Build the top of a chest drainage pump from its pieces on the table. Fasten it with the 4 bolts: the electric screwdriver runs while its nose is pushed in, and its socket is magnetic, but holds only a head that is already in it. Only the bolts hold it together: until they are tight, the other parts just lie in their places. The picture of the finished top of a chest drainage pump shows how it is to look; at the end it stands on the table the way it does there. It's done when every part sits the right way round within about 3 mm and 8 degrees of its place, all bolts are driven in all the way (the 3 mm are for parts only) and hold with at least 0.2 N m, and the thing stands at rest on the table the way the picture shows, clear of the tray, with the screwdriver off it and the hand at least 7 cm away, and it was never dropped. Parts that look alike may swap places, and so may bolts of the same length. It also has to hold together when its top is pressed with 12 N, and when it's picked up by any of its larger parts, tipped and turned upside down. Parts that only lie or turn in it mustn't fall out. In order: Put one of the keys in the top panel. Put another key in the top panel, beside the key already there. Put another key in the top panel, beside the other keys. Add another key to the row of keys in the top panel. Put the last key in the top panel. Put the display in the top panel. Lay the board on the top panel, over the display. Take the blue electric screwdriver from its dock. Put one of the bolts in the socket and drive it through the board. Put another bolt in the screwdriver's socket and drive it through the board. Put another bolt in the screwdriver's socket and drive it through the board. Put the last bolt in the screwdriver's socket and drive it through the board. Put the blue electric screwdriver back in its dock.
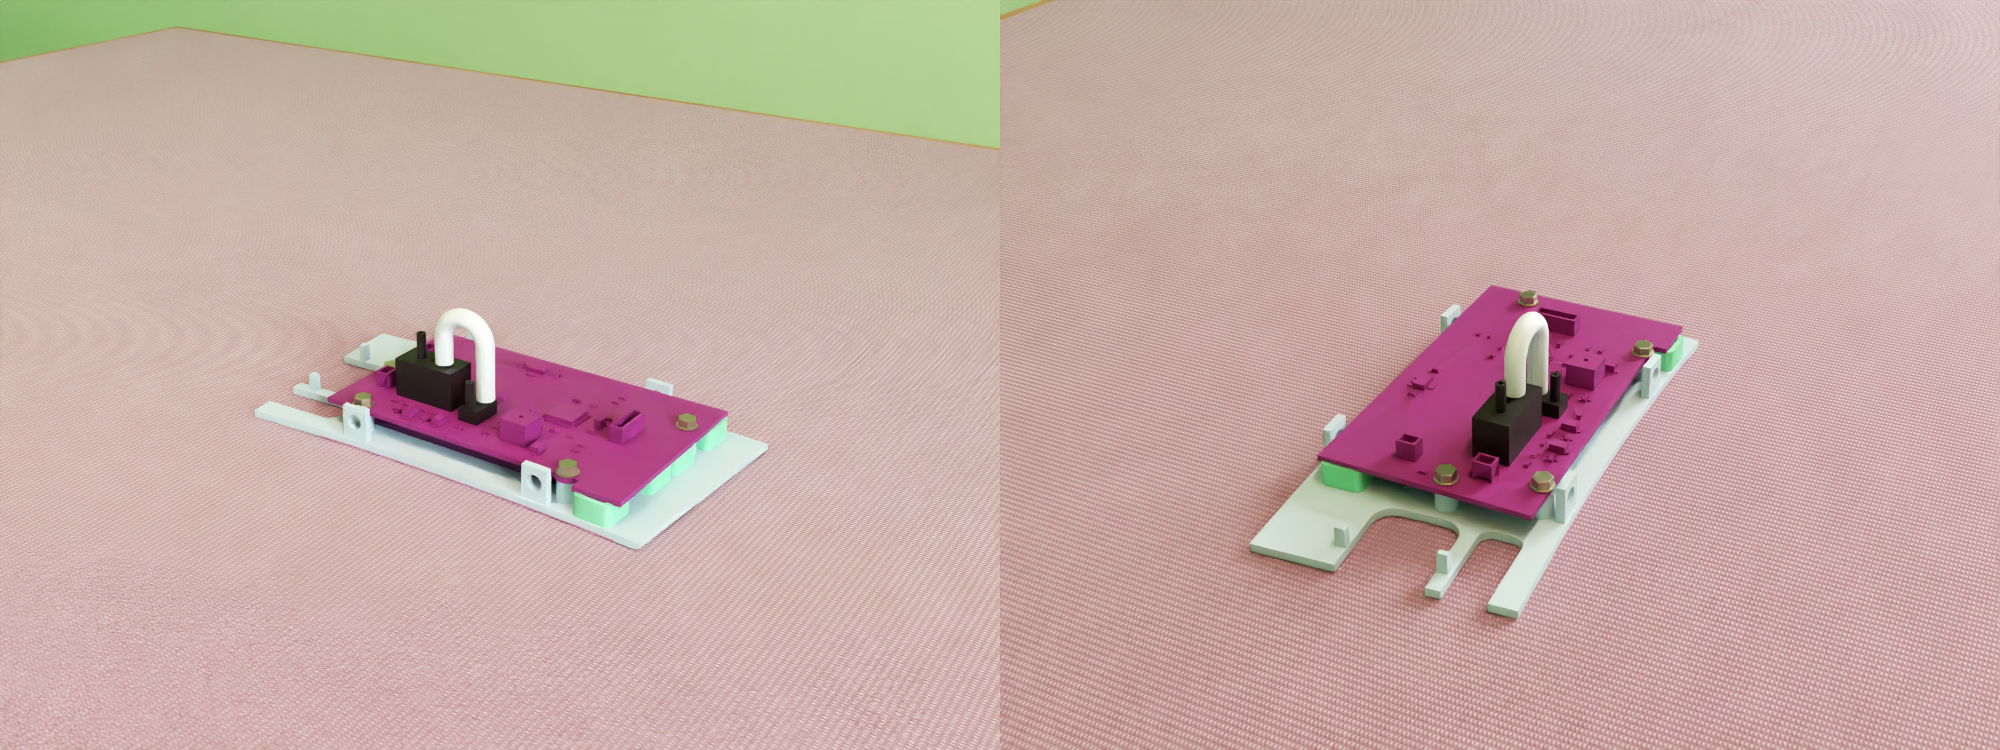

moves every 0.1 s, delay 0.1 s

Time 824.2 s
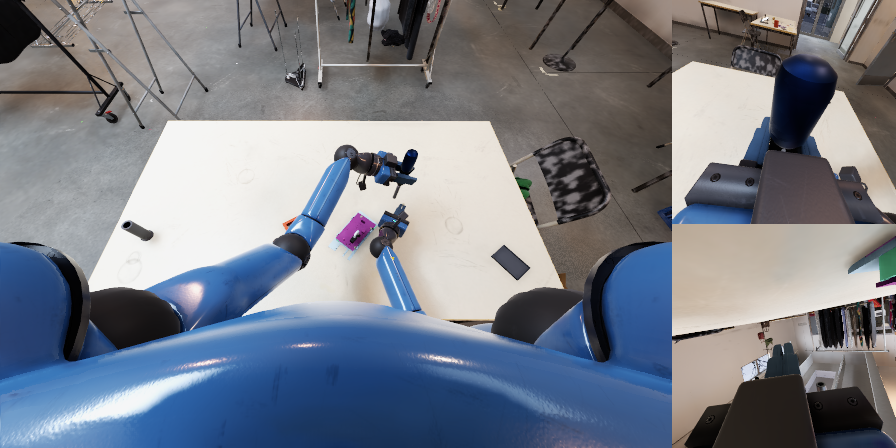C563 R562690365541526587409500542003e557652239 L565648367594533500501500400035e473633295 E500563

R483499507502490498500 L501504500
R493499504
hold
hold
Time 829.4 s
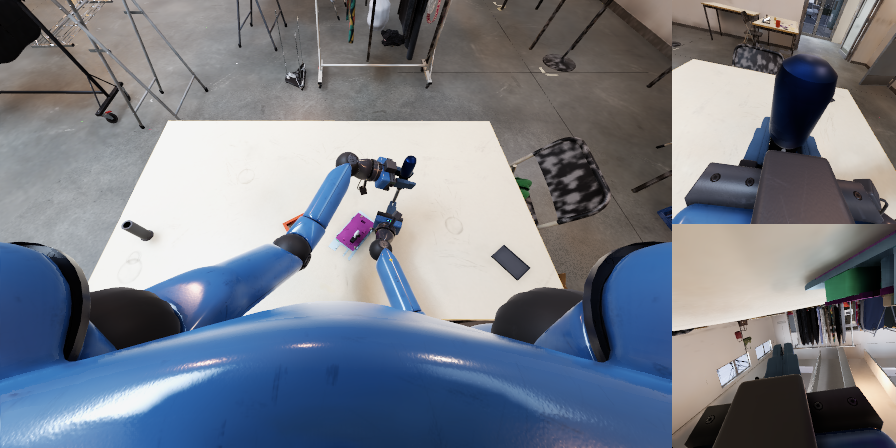C563 R557690367533524591406500533003e557652239 L565653367594533501501501400035e473634295 E500563

L501499500499500500500
L500499501
L499499501
hold
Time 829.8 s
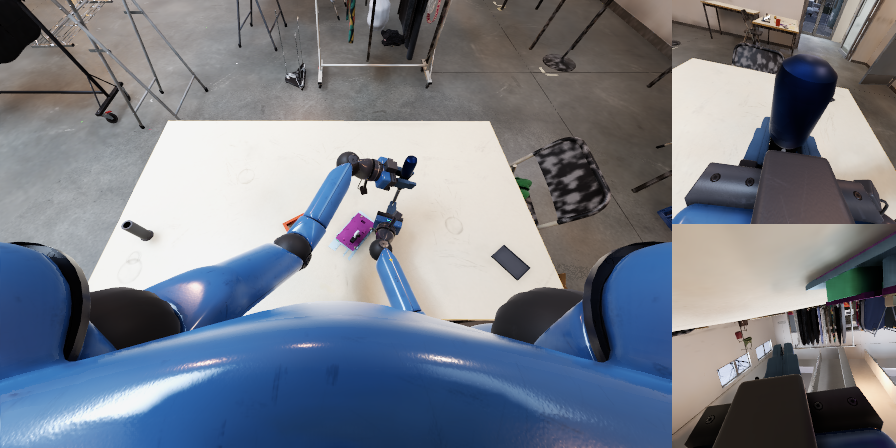C563 R557690367533524591406500534003e557652239 L565653368594533501501500400035e473633296 E500563

L499500499
hold
hold
L500499499
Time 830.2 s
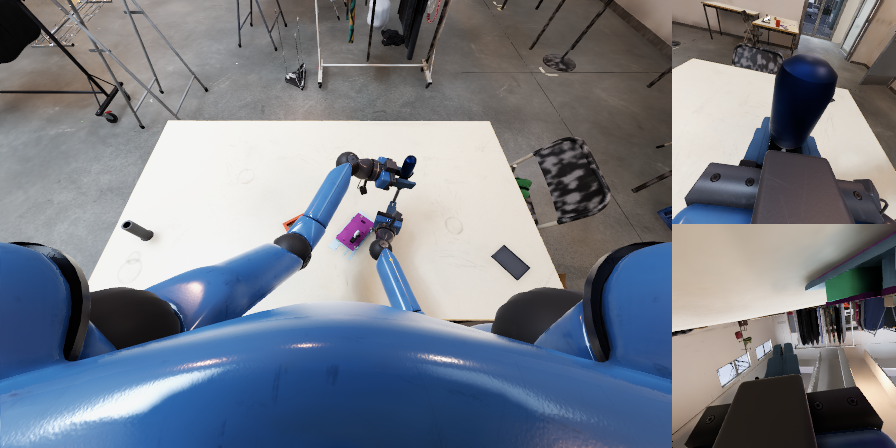C563 R557690367533524591406500534003e557652239 L565653368594533501501500400035e473633296 E500563

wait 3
L500500499
L499501499
R500499500501500500500 L499502499
R500498500503500499500 L499503499
R500497500505501498500 L500504499
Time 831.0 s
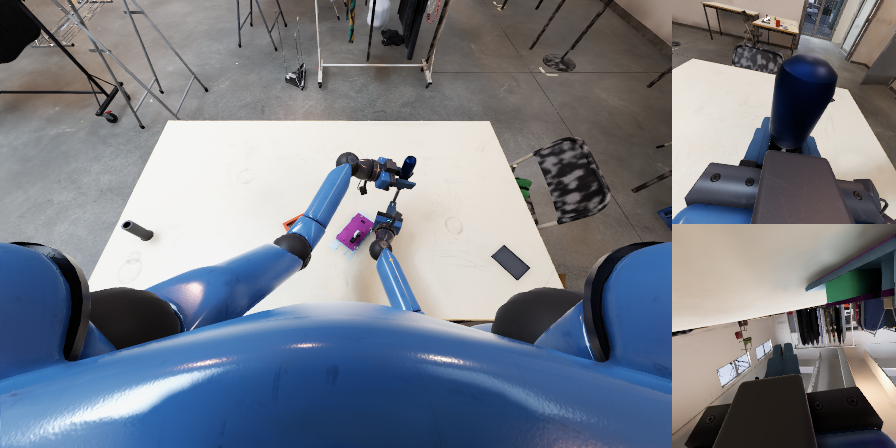C563 R557690367533523592406500534003e557652239 L565654367595533501501500400035e473633295 E500563

R500497500507501497500 L499504499
R501497501509500497500 L499503499
R501497501510500497500 L499504499
R501497500509500497500
